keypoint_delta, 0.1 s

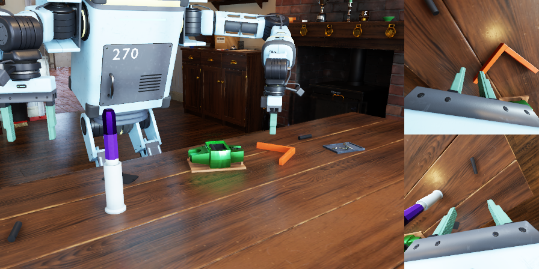R -364 220 772, 0 100 0, -99 0 -15, 72. L 243 342 1256, -1 100 0, -18 0 -98, 30. Base. Camera 405, 0 28 96, 100 0 0

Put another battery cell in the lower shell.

R500500500500500500500500500 L537509529511500500489500501 B500500500
